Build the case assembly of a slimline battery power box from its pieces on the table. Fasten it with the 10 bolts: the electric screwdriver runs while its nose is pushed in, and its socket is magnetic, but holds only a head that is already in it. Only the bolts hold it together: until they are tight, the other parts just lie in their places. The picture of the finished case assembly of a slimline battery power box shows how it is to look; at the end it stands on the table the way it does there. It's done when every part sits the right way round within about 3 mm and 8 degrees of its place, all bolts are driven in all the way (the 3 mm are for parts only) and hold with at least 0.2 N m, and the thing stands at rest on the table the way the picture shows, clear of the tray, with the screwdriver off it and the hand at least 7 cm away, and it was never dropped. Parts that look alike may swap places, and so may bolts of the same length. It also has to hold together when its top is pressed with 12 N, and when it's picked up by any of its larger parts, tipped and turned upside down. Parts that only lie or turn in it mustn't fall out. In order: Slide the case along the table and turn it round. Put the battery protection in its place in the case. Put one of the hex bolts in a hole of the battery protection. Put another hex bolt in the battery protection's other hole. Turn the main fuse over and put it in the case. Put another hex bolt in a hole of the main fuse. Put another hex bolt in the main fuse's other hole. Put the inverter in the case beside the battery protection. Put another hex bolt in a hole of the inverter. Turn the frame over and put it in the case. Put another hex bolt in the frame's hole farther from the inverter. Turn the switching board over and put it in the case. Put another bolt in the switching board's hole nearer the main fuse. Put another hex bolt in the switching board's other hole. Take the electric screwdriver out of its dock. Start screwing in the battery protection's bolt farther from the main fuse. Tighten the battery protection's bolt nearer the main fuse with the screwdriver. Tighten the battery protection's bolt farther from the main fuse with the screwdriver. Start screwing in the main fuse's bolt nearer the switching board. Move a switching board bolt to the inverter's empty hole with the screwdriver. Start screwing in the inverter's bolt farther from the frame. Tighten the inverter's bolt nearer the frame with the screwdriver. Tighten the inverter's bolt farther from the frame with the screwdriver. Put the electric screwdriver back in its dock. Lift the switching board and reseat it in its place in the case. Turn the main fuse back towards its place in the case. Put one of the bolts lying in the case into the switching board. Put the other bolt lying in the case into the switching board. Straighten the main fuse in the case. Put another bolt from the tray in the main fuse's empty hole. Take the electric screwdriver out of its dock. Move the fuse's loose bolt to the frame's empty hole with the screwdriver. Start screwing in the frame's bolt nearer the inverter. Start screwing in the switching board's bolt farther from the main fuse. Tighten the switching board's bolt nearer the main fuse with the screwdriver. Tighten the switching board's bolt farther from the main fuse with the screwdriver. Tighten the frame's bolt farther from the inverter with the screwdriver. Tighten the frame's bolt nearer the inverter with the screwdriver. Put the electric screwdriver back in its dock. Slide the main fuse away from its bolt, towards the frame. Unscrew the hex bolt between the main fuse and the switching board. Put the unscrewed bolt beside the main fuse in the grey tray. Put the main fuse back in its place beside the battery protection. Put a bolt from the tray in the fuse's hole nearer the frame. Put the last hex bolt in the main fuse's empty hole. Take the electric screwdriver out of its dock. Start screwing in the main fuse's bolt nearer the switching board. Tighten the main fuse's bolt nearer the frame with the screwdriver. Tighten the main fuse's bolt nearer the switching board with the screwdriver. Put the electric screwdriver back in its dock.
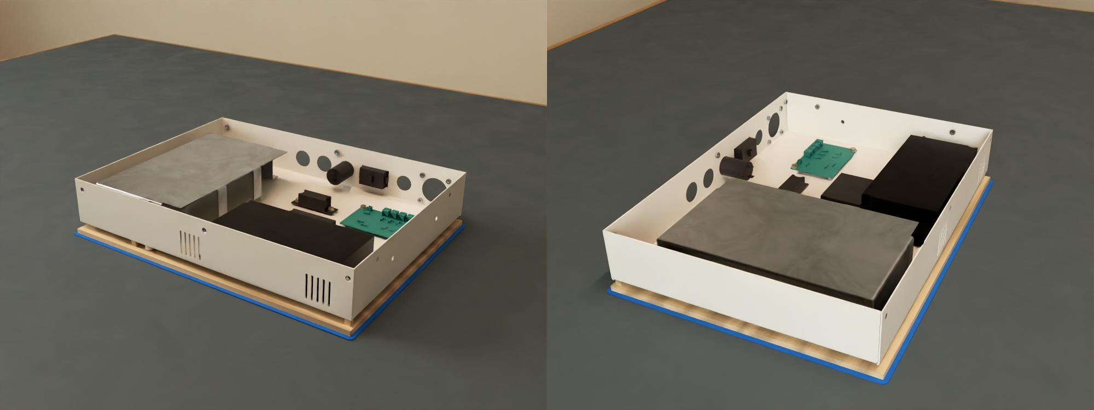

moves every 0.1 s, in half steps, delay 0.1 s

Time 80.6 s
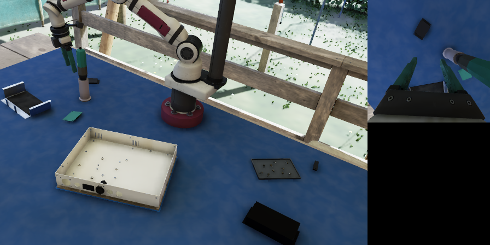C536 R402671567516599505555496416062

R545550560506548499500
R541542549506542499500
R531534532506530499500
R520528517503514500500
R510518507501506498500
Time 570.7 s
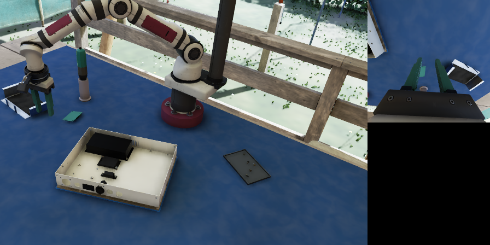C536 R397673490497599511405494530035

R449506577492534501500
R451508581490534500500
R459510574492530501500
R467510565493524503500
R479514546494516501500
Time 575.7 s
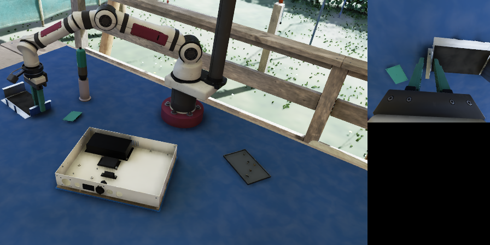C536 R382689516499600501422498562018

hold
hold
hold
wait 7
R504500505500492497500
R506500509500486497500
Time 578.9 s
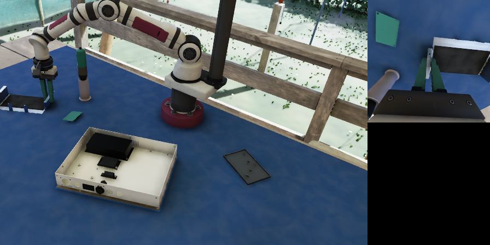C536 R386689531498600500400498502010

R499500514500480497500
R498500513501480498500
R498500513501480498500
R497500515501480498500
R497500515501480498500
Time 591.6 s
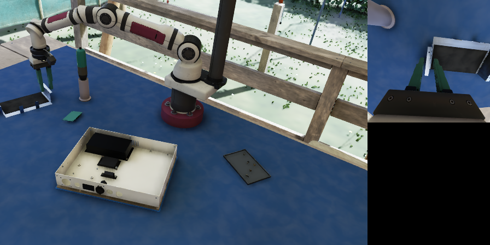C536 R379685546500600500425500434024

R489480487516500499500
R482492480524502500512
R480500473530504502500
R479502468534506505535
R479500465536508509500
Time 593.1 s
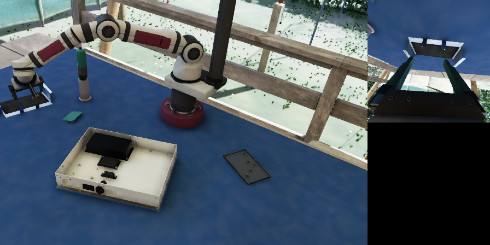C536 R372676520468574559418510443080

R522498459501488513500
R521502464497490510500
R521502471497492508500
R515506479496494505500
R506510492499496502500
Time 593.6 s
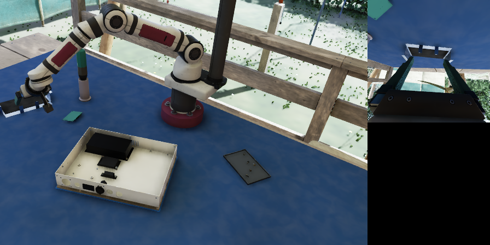C536 R377676510454571554424501435080

R502510501500496500500
hold
hold
hold
hold
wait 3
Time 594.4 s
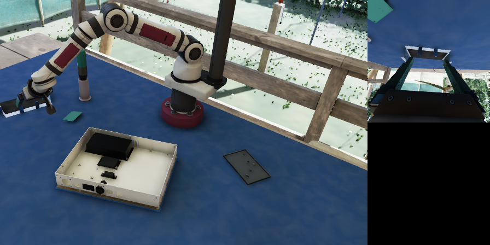C536 R378677510453571553425500434080

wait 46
R496508505
R492520514498502499500
R488530523
R484532525
R481532526
R481530526
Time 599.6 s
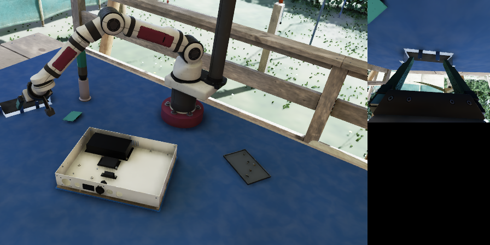C536 R375683514454571553425500434080

R484528523
R485522517
R490514510
hold
hold
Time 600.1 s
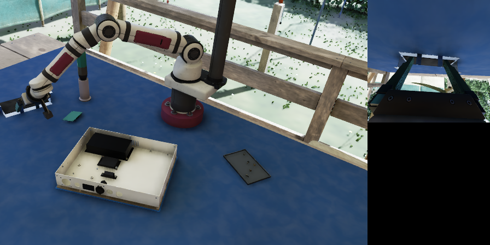C536 R371690520454571553425500434080

R500500500500500500460
R500500500500500500460
R500500500500500500460
R500500500500500500460
R500500500500500500490
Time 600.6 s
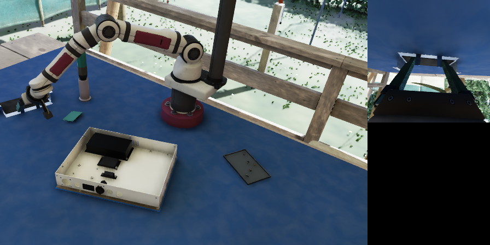C536 R371690520454571553425500434071

R500500500500500500490
R500500500500500500490
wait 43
R500492500
R498472499
R496444499502500501500
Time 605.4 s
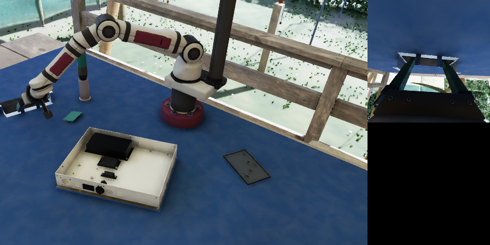C536 R371689520454572553425500434071

R491420499503502502500
R487406501505502504500
R486400502
R489396505
R496396502
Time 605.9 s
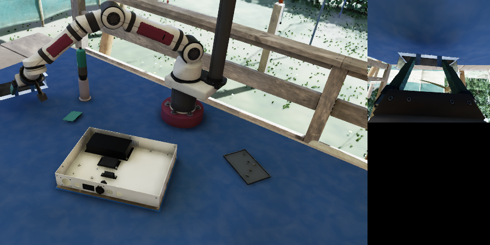C536 R369668520454570554424500435071

R502396501
R507396500500502500500
R524414495492504494500
R545454483475510484500
R560496469462514477500
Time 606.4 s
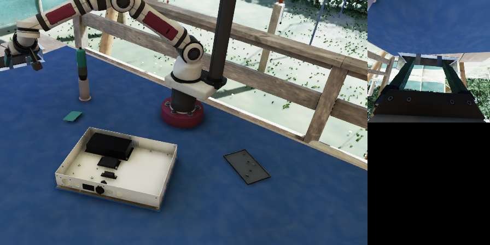C536 R371642520456573553423500436071

R566534454456518473500
R567554442452520470500
R565552431450520471500
R561540423447518474500
R557528415446518473500
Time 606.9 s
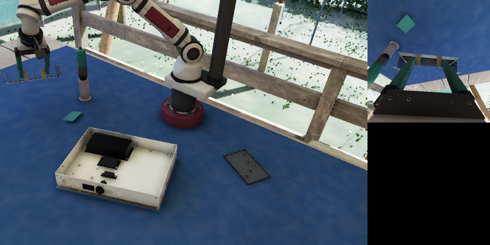C536 R388649507484597521414497450071

R547514411446520476500
R541498406445520477500
R531482406444520479500
R521466409444520482500
R512454412445520484500
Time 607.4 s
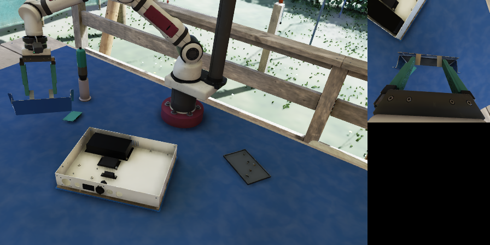C536 R400651482505595470405495468071

R503442418442520485500
R492430425441520486500
R481418434441522489500
R472410447443524490500
R465410460443524493500
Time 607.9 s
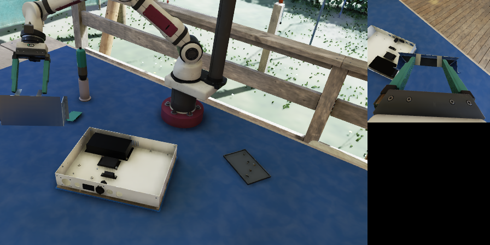C536 R400635461506565424401496488071

R458438472446524496500
R455494484456520495500
R461550496472512497500
R476584502487506498500
R490600503
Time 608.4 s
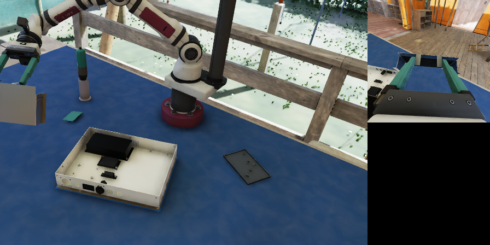C536 R390627454493528404400499507071

R499604502
R503604502
R506602502
R508592503
R510578503
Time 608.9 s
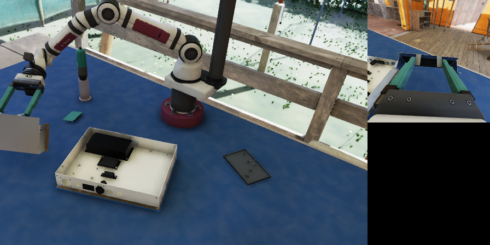C536 R389654454492526404400500508071

R510560503500502500500
R506542502
R503524502
R500510500
R501508498504500498500
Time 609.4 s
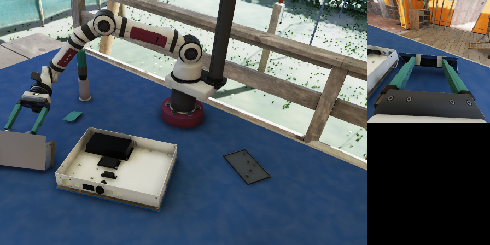C536 R391668455492525404400499508071

hold
hold
hold
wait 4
R502510501504500498505
R502518511507500497500
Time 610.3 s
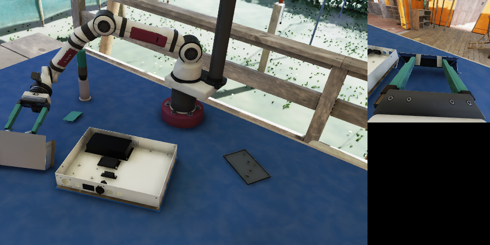C536 R391668455492526404400499508071

R501528518511502498500
R501532523517502497500
R501530523521502498500
R501526518524500498500
R503524517524500498500
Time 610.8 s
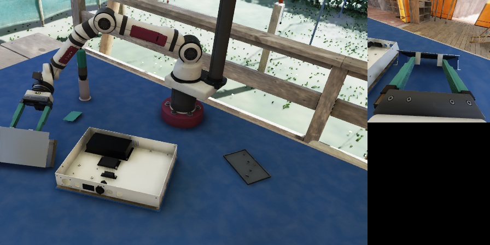C536 R392672461492536407400500508071

R503524517524502498500
R503524517521502498500
R504524515521500498500
R502522514521500498500
R502522514522500496500
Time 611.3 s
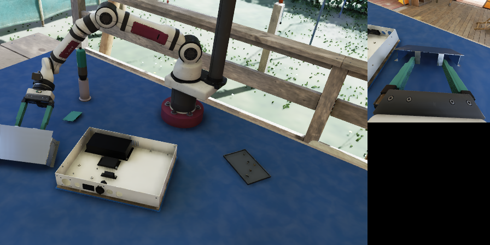C536 R392677466492552415400500509071

R502524514522500496500
R502522514521500498500
R501522513521500498500
R501522513521500498500
R500522510520502500500
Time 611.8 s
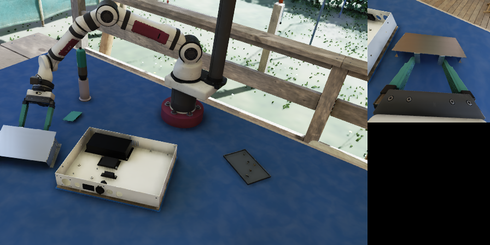C536 R393683469494567426400500508071

R500522510518502499500
R500524510520502497500
R500526510521500498500
R500526507518500499500
R501526506511502498500
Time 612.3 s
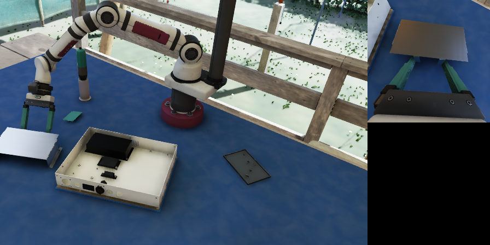C536 R393689472495579439400500508071

R499524504
R499514504
hold
hold
hold
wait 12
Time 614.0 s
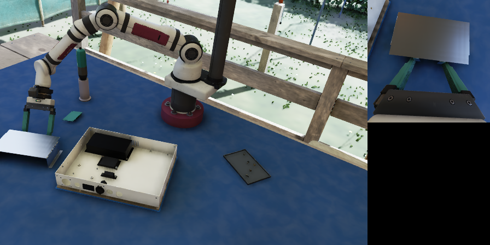C536 R393693473495581441400500508071

hold
hold
R501504498501502498490
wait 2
R501506498
hold
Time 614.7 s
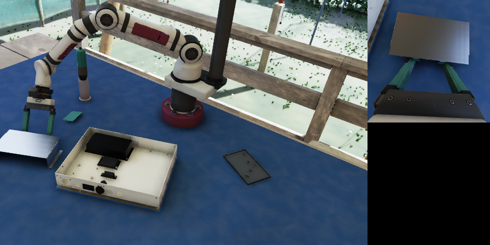C536 R393693473495581442400500508071

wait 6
R501504496
hold
hold
hold
hold
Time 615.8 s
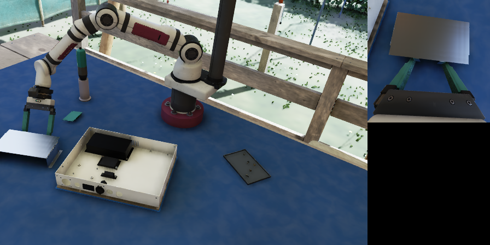C536 R393693473494581442400499509071

hold
hold
hold
hold
hold
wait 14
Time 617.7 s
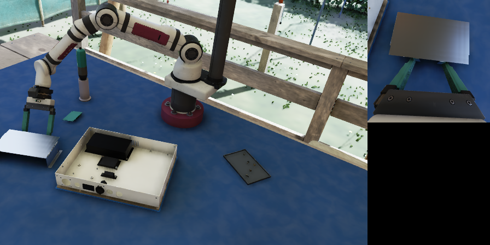C536 R393693473494581442400500509071

hold
R502504497498500499500
hold
hold
hold
hold
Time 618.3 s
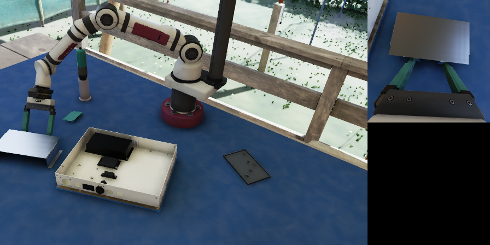C536 R393693473494581442400499509071

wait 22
R501500498
R501480498
R505456494498496499500
R516436482500490500500
R532430469500482500500
R548430461500474500500
R560434455500468500500
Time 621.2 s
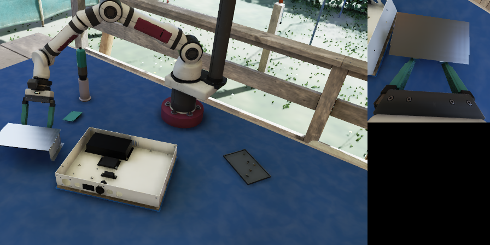C536 R397681469499582442400500502071

R567448452502466501500
R574464452502464501500
R576482456500462500500
R574494460501462498500
R571500463501462498500
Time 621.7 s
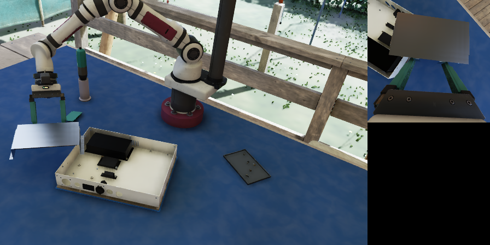C536 R415670458515583447405498470071

R575502465500464500500
R577502469500464500500
R579504473500462500500
R581502477500462497500
R580500479500462497500
